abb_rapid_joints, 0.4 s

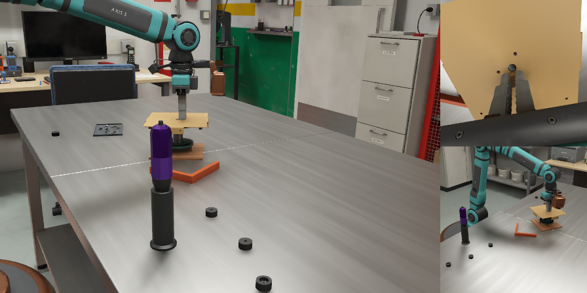R joints -1 5 103 0 71 31, 696 6 114, 1 0 -100, 50 86 0, 8. Base. Camera 155 -1115 398, 49 82 -29, 86 -51 2
MoveAbsJ [-0.6,4.8,103.4,-0.2,71.3,30.9], vmax, fine, tool0;
g_MoveTo 7.5;
Set_base [0.0,0.0,0.0];

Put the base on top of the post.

MoveAbsJ [-0.5,5.1,103.6,-0.2,71.3,31.3], vmax, fine, tool0;
g_MoveTo 0.0;
